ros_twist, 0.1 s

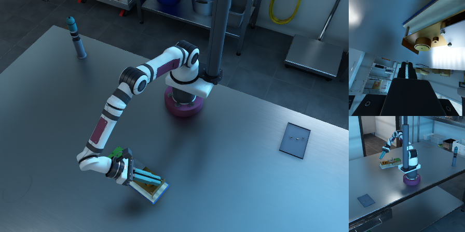R 431 97 114, -33 77 -54, -87 -47 -15, 6. Camera 804 348 1128, -52 -25 -82, -44 90 0

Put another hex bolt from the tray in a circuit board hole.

twist: {linear: {x: 0.014, y: -0.202, z: 0.039}, angular: {x: 0.29, y: 0.23, z: -0.60}}
gripper: {position: 0.000}
